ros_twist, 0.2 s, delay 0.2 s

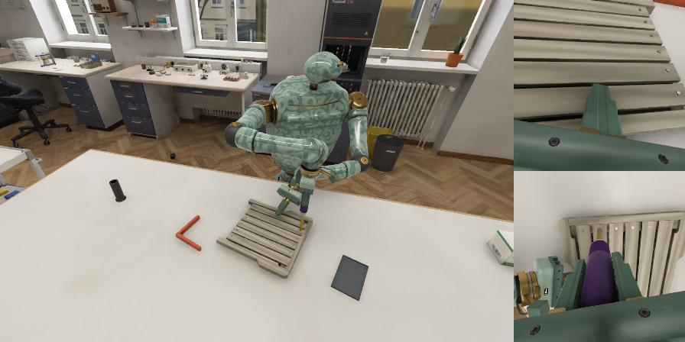R 548 -185 207, 0 1 -100, 86 -52 0, 30. L 436 -248 42, 46 -69 -56, -83 -56 0, 0. Base. Camera 1166 -516 823, -79 18 -58, 22 97 0

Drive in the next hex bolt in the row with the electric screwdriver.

right_twist: {linear: {x: 0.000, y: 0.000, z: -0.006}, angular: {x: 0.00, y: 0.00, z: 0.00}}
right_gripper: {position: 0.020}
left_twist: {linear: {x: 0.000, y: 0.000, z: 0.000}, angular: {x: 0.00, y: 0.00, z: 0.00}}
left_gripper: {position: 0.000}
cmd_vel: {linear: {x: 0.000, y: 0.000}, angular: {z: 0.00}}
